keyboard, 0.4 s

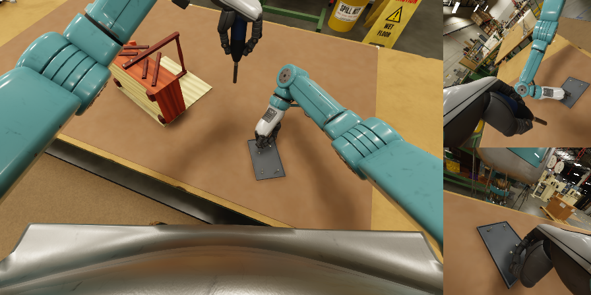R 155 581 312, 15 97 -21, -81 0 -58, 0, tips 18 40 105, 19 53 106, 7 45 63. L 45 296 421, 3 100 5, -100 3 1, 25, tips 18 -18 124, 24 -59 125, 6 -57 125. Base. Camera 1356, 0 89 46, 100 0 0

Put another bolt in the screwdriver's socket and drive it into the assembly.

R> r6 L> x15
